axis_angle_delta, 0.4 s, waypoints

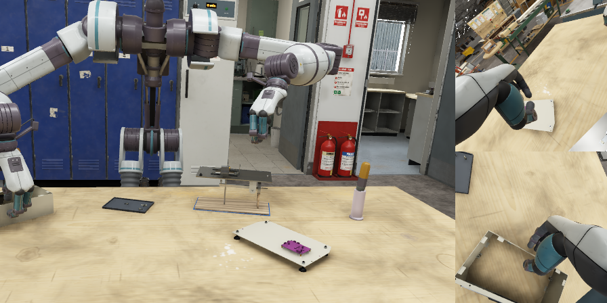R 540 -398 70, -40 -33 -85, 65 55 -52, 34, tips 22 31 153, 30 85 155, 6 85 155. L 597 304 273, 0 0 -100, -87 50 0, 2, tips 24 -42 133, 27 -74 135, 9 -54 93. Base. Camera 1734 -21 532, -95 19 -24, 18 98 6

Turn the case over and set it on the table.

right position: -0.1 -0.1 -1.3; rotation: -1.00 -0.03 -0.05 0.5; thumb: 0.0 0.0 0.0; index: 0.0 0.0 0.0; middle: 0.0 -0.1 0.0
left position: 0.0 0.0 0.0; gripper: 0.2; thumb: 0.0 0.1 0.0; index: 0.0 0.0 0.0; middle: 0.0 0.0 0.0
base: 0.0 0.0 0.0
